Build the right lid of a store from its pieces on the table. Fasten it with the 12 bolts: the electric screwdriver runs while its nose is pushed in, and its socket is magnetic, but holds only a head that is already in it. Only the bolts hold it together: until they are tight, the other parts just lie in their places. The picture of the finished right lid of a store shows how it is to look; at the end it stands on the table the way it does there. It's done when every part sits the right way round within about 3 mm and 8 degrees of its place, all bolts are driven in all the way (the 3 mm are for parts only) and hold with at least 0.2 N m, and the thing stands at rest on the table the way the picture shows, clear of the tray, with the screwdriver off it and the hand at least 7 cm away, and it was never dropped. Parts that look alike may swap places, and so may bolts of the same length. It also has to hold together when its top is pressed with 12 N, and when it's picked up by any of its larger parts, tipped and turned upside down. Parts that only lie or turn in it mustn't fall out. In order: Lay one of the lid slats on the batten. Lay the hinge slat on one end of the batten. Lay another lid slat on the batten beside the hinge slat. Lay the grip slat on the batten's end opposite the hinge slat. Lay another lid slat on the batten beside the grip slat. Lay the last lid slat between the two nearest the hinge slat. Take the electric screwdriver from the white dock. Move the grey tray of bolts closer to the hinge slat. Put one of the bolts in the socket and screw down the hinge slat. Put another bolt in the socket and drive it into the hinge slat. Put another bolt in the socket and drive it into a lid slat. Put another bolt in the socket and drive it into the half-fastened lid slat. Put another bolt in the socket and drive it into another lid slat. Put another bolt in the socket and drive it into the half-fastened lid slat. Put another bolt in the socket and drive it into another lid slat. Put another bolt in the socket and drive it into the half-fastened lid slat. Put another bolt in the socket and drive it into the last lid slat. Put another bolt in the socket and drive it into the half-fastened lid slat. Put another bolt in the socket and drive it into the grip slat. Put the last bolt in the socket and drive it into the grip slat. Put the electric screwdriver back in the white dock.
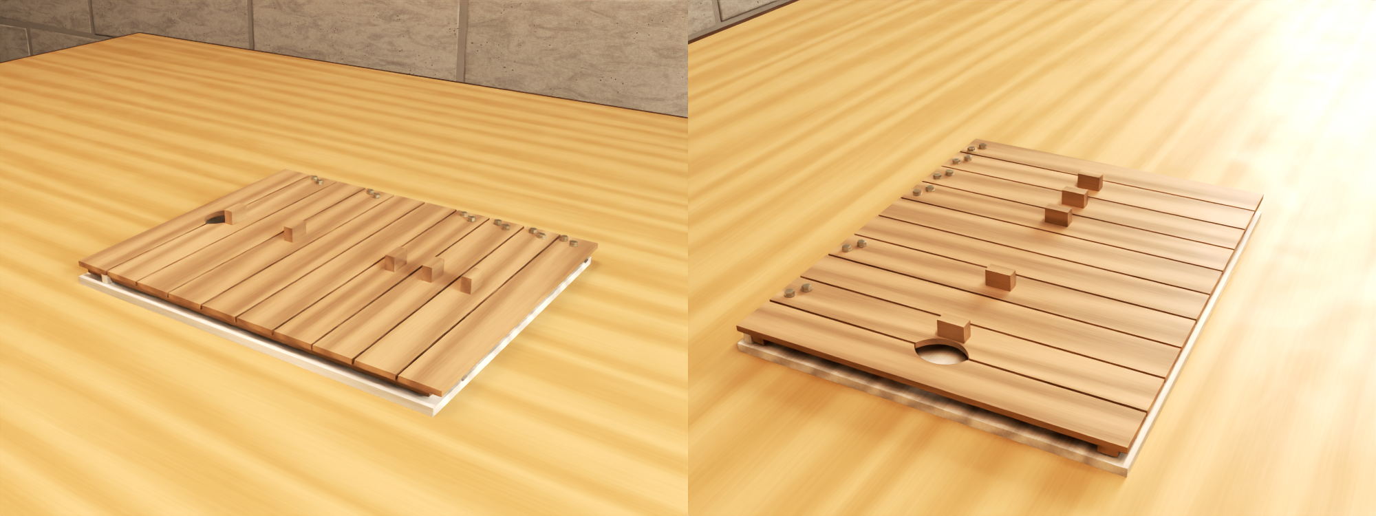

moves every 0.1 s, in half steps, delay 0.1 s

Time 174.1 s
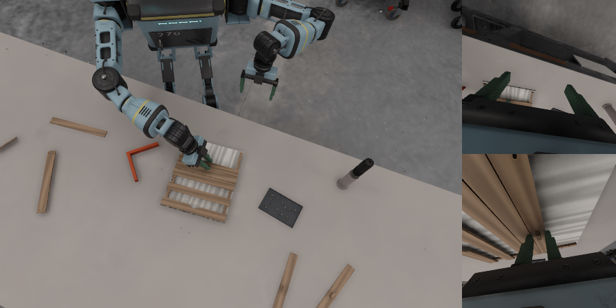C564 R493757361549586486527500596024e405702414 L539724424494598480596500472110e599687484

R495476502
R481464506
R462462511499500502505
R433476520501500503500
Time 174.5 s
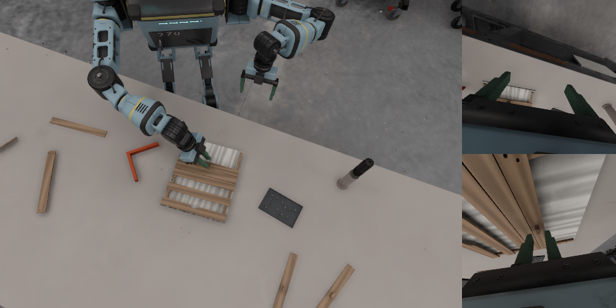C564 R491751362549586486527500596025e402700413 L539724424494598480596500472110e599687484

R410494529501500503500e403488502
R401502531501500503500
R403502532503498503500
R401502531502498505500
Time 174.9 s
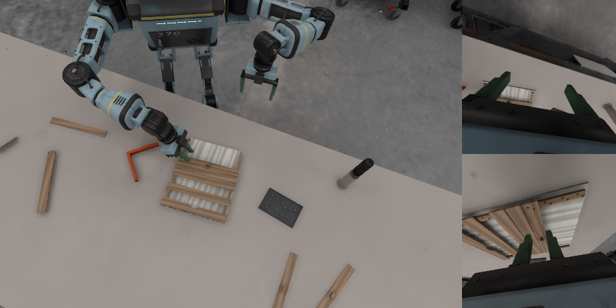C564 R472749368547587486527501596029e383697414 L539724424494598480596500472110e599687484

R401502531502500505505
R398502533
R398502533501498503500
R398502533500498504500e416488543
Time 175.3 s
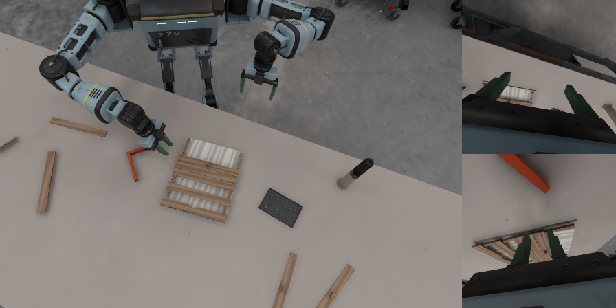C564 R450749374545589487527500596034e363696420 L539724424494598480596500472110e599687484

R400502533502500505500
R400500533503500503500
R401500531503500503500
R398504533502500505505
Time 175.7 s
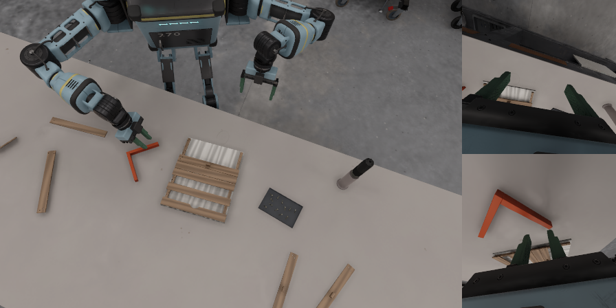C564 R429749381542590488527500596034e345694430 L539724424494598480596500472110e599687484

R398502533502498505504
R399502531
R401502531501500503500
R400502533500500504500
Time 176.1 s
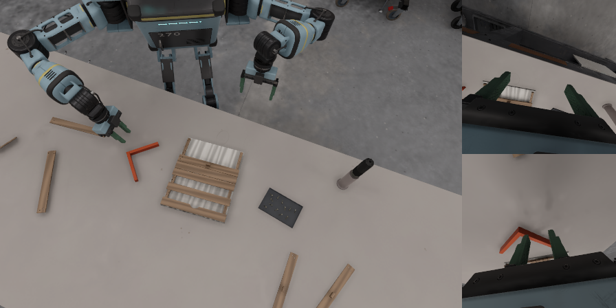C564 R407750388540591489526500596038e330693445 L539724424494598480596500472110e599687484

R399500531502500505503
R401502531
R401502531501500503505
R400500533500500504500
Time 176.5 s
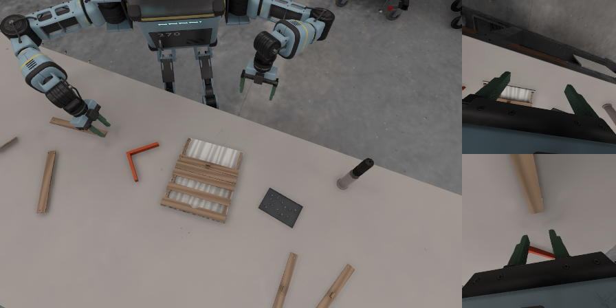C564 R385750395538592490526500596043e321690460 L539724424494598480596500472110e599687484

R400500533502500505500
R401502531
R401502531501500503503
R403502530502500505500
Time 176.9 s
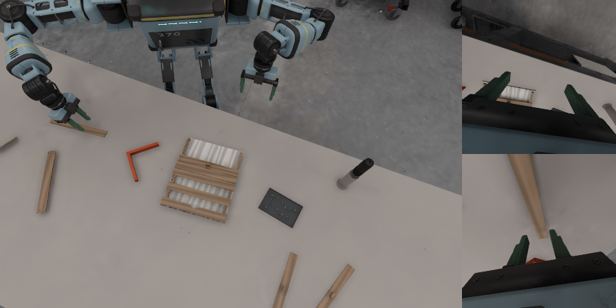C564 R363750401535593490526500596046e315687475 L539724424494598480596500472110e599687484

R413504527
R433514520e495500530
R454524515501500503500
R478526507
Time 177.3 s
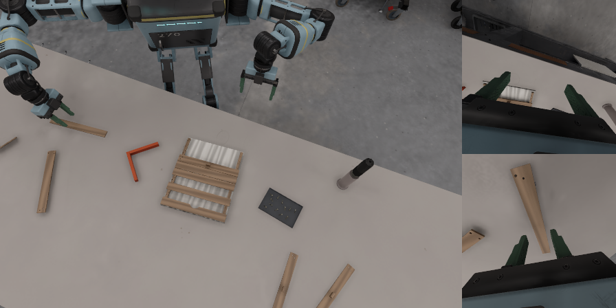C564 R346752407533594491526500596046e313685485 L539724424494598481596500472110e599688484

R495522502
R502514501
hold
hold
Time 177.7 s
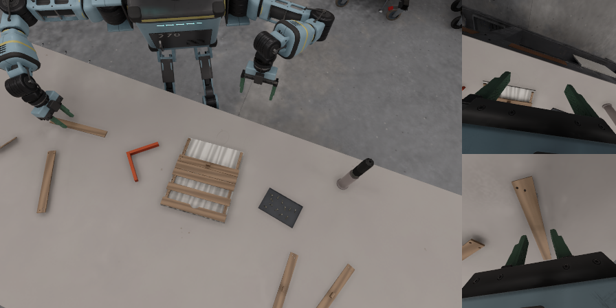C564 R345756407532594491526500596046e313685485 L539724424494598480596500472110e599688484

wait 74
R500502500
R500506500
R501512498
R501522498
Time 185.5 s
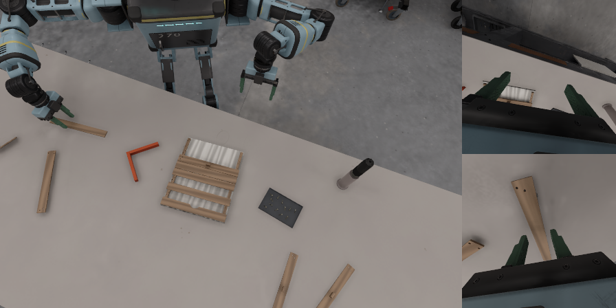C564 R345757407532594491526500596046e313685485 L539724424494598480596500472110e599688484

R498530499
R498526499
R500516500498500499500
hold
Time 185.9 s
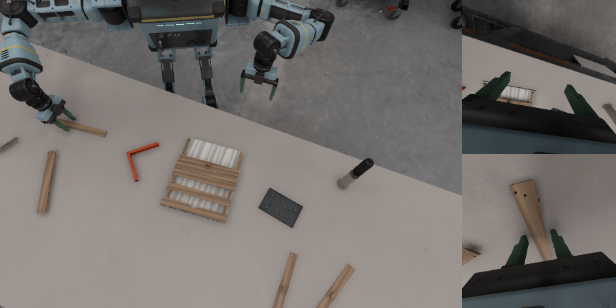C564 R345762407533594491526500597046e314686484 L539724424494598480596500472110e599688484

hold
R499504502500500500460
R499504502500500500460
R499504497500500500462
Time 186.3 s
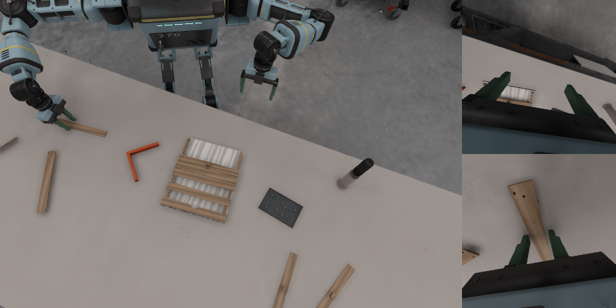C564 R345762407533594491526500597032e314686484 L539724424494598480596500472110e599688483

hold
R500502496
R501496498
R501488498
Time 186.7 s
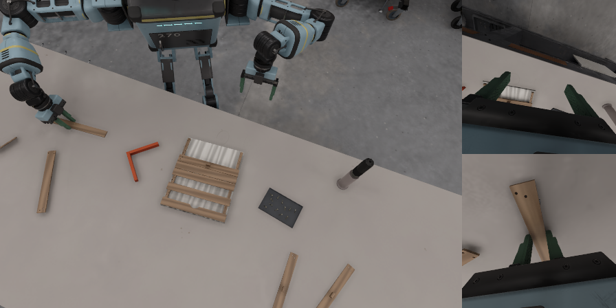C564 R345762407533594491526500597028e314686484 L539724424494598480596500472110e599688484

R500470500
R500450500
R498450499
R500464500
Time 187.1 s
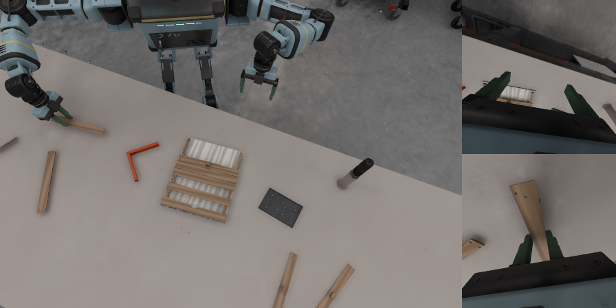C564 R345754407533594491526501597028e313685485 L539724424494598480596500472110e599688483

R500480500
hold
hold
hold
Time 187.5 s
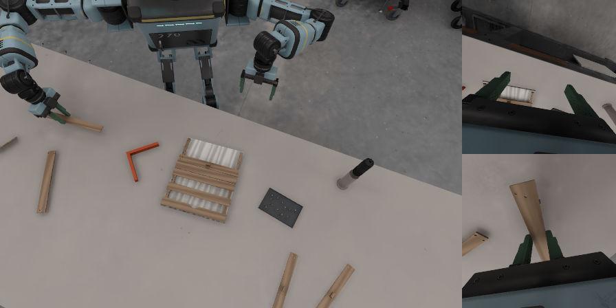C564 R345751407533594491526500597028e313684486 L539724424494598480596500472110e599688484

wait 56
R502500501
R511500498
R525500496
R548500492
R571500488
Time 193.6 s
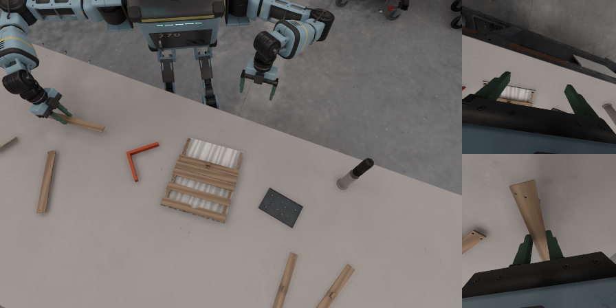C564 R347751407533594491526500597028e313685485 L539724424494598480596500472110e599688484

R590500487
R599498486498500499500
R602498485
R602498485
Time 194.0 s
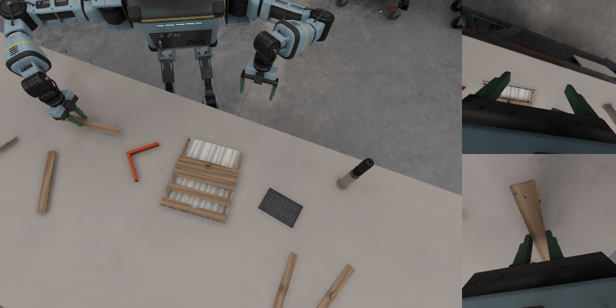C564 R365751404533594491526501597028e315687478 L539724424494598480596500472110e599688483

R602498485
R604498483498500499500e525516428
R604498483
R604498483
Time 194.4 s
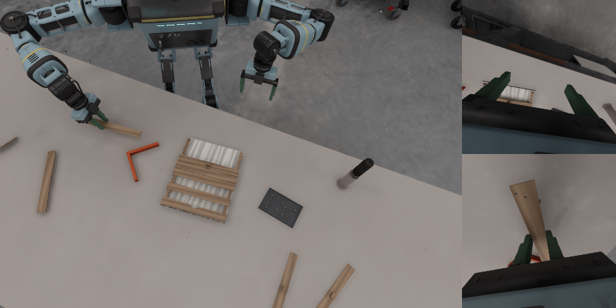C564 R388751401533594490526501597028e319691464 L539724424494598480596500472110e599688483

R606502484
R608500485497498501500
R606500484
R604500483
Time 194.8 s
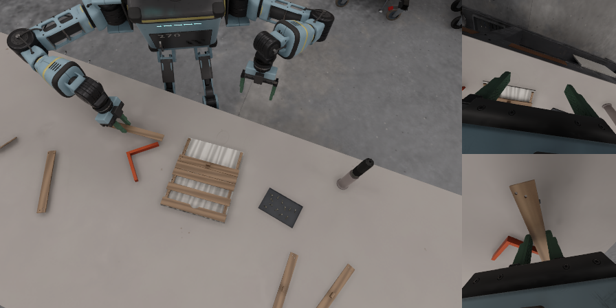C564 R411751398533594489526502597028e329695446 L539724424495598480596500472110e599689483

R604498483
R604498483498500499500
R604496483e581504436
R604496483
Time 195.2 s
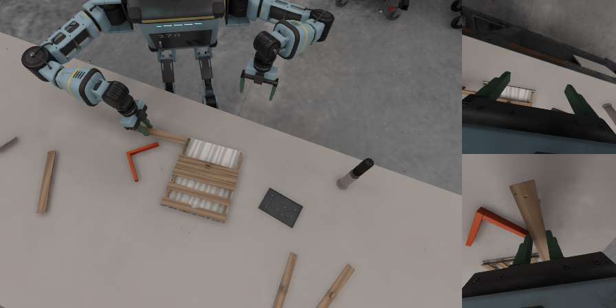C564 R434750394532594489525503597028e345699430 L539724424495598480596500472110e599689483

R606496484498500499500
R606500486
R604500483
R602500483498500499500
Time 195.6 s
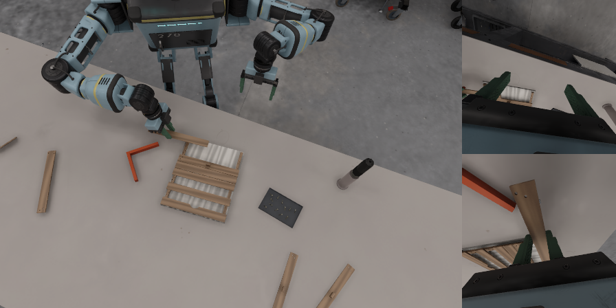C564 R457750391532594488525503597028e365700419 L539724424494598481596500472110e599688483

R602500485e597496474
R602500485
R591500485496500499500
R575506487
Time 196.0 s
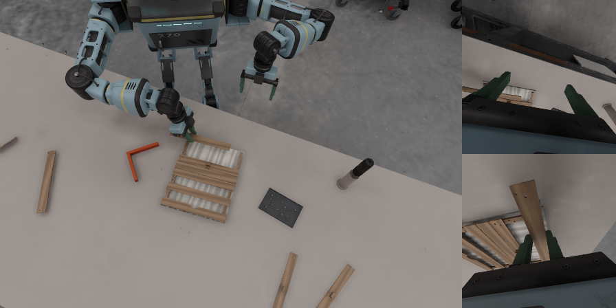C564 R479750388532594488525504597028e386700413 L539724424494598480596500472110e599688483

R548516492
R525528496
R510530497
R503524499
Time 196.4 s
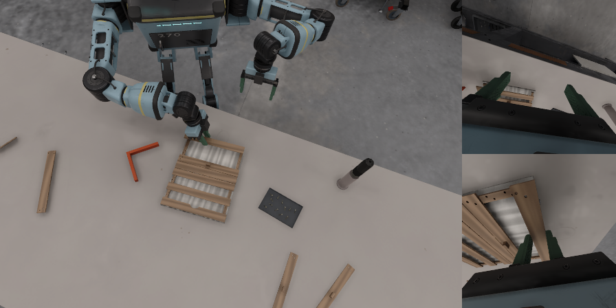C564 R490753386533594487526505597028e398702413 L539724424494598481596500472110e599688483

R500516500
R500510500
hold
hold
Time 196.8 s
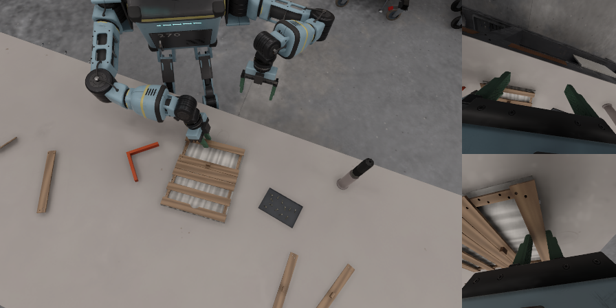C564 R491757386533593486525505597028e399704414 L539724424494598480596500472110e599688484

hold
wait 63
R500500500501502503500
hold
R501502503
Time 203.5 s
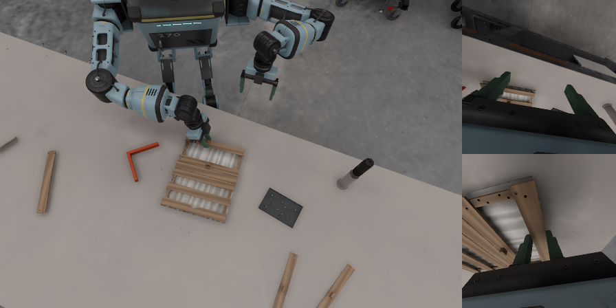C564 R491757386532594487526505596028e399704414 L539724424494598480596500472110e599688484

R499504502
R500506500
R500506500
R500504500
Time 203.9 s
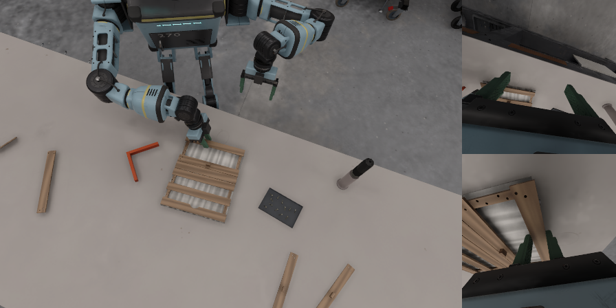C564 R491758386532594487526505596028e399704414 L539724424494598480596500472110e599688484

R500504500
R498504499
R500504500
hold
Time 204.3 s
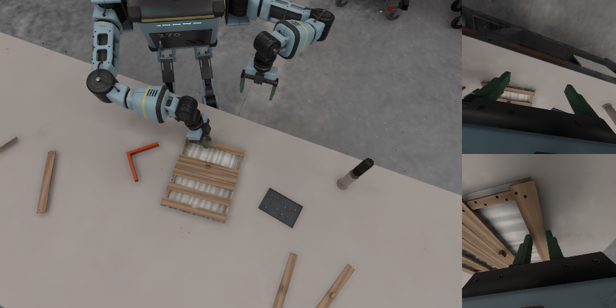C564 R491759386532594487526505596028e399705414 L539724424494598480596500472110e599688484

hold
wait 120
R500504500500500500515
R500504500500500500514
hold
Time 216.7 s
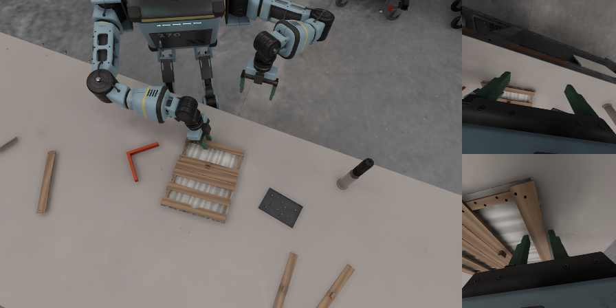C564 R491759386532594487526505596042e399705414 L539724424494598480596500472110e599688484

hold
R500496500
R500486500
R496474500
R481462499502504501500
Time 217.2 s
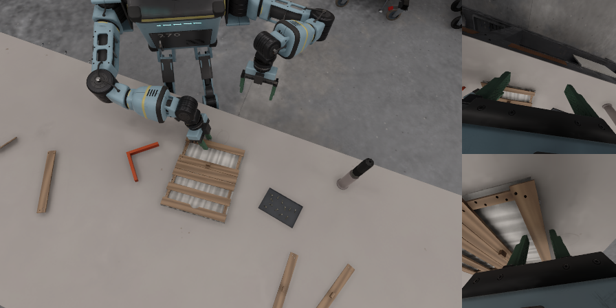C564 R491758386532594487526505596042e399704414 L539724424494598480596500472110e599688484

R461462496504508501500
R433476492506514502500
R406494489507520503504
R395500489509522503500
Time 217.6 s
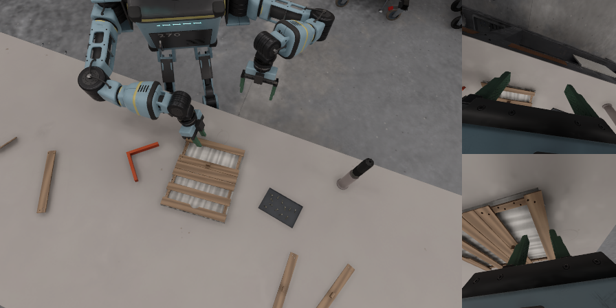C564 R483751385530594487532503595042e392701413 L539724424494598480596500472110e599688484

R395500489509522505497e420490513
R395500489509522505500
R397500491509522503500
R395500491509522503500
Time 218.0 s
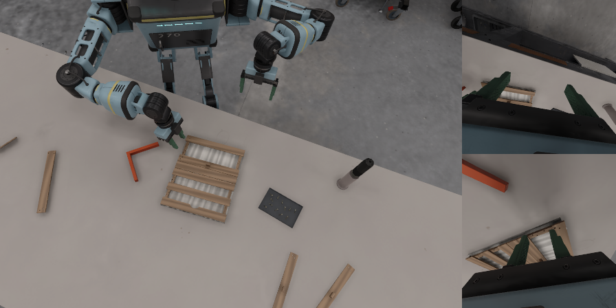C564 R460751382525596488547499588043e374700416 L539724424494598480596500472110e599688484

R393500490509522505500
R395500491509524505500
R397500489507524505505
R396500487507522505500e441486533
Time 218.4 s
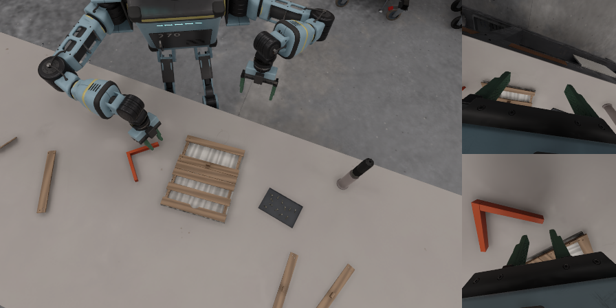C564 R437751380520597490562495578043e358699422 L539724424494598480596500472110e599688484

R394500486507522505497
R393498488507522505500
R395498491507522505500
R395498489507524505500
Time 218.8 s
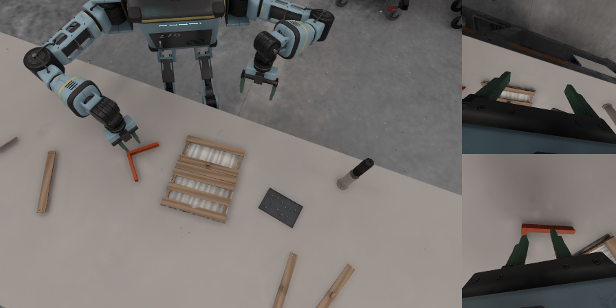C564 R414751377516598492574494567045e345697430 L539724424494598480596500472110e599688483

R393498488507524505500
R395500489506522507500
R393498488506522507500e469486531
R395498489504524506500
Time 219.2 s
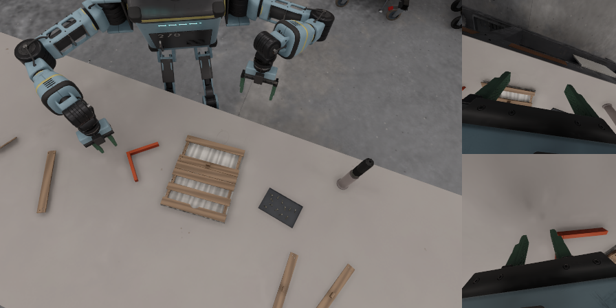C564 R391750375511599494585494552045e336695438 L539724424494598480596500472110e599688483

R395498489504524506500
R395498489504522506500
R395498489504522506504
R395500489504524506500
